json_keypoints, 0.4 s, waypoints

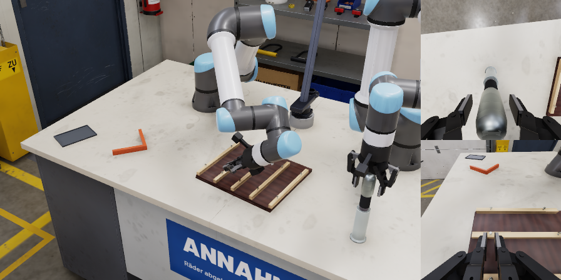R 504 -44 73, -8 -78 -62, -99 10 1, 12. L 539 417 199, 0 -1 -100, -10 -99 1, 63. Camera 1658 631 1026, -71 -46 -54, -54 84 -2
{"right": {"points": [514.1, 49.1, 147.9, 520.2, -46.0, 73.2, 488.1, -42.8, 73.4]}, "left": {"points": [539.2, 418.1, 318.7, 534.6, 376.3, 198.9, 542.9, 458.6, 198.4]}}

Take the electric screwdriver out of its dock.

{"right": {"points": [514.1, 49.0, 147.9, 520.3, -46.0, 73.2, 488.1, -42.8, 73.4]}, "left": {"points": [539.2, 417.3, 318.6, 536.6, 394.5, 198.7, 541.2, 439.9, 198.6]}}
